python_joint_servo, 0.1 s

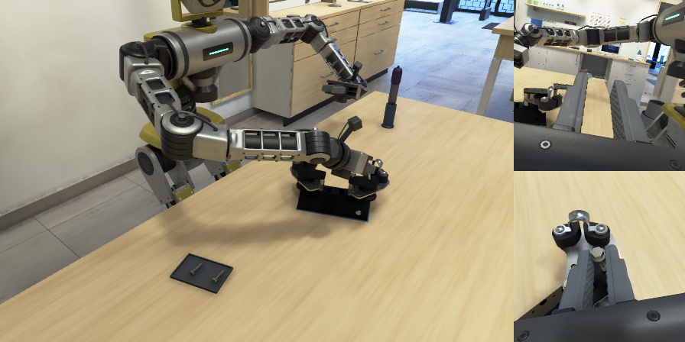R joints 73 24 -85 72 -64 35 -60, 576 45 131, 25 81 -53, 97 -18 17, 13. L joints 43 87 -83 92 11 95 -132, 299 312 205, 0 -96 26, -100 -1 -4, 24. Torso joints 363. Base. Camera 919 -796 638, -55 66 -51, 77 64 0
right.servo_j([1.281, 0.413, -1.484, 1.249, -1.124, 0.603, -1.045])
right.gripper.move(0.013)
left.servo_j([0.754, 1.521, -1.442, 1.612, 0.201, 1.649, -2.298])
left.gripper.move(0.024)
torso.move(0.363)
base.move(0.000, 0.000, 0.000)

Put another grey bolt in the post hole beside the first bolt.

right.servo_j([1.272, 0.407, -1.481, 1.238, -1.123, 0.601, -1.056])
right.gripper.move(0.000)
left.servo_j([0.754, 1.521, -1.442, 1.612, 0.201, 1.650, -2.297])
